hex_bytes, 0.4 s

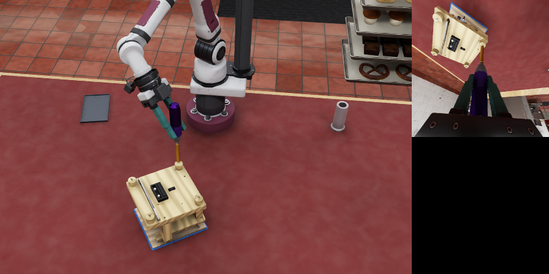R -88 950 997, 46 82 -34, 61 0 80, 29. Camera 1224, -1 70 71, 100 1 0

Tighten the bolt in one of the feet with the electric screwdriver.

82B7F5834800800800FFF
